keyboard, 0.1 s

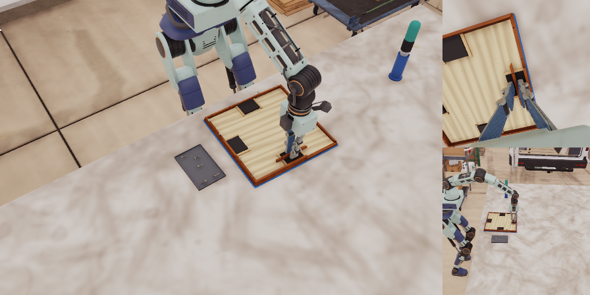R 202 1062 849, 0 100 0, 50 0 -86, 12. Base. Camera 1099, -1 78 63, 100 1 0

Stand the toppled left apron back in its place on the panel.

> x12
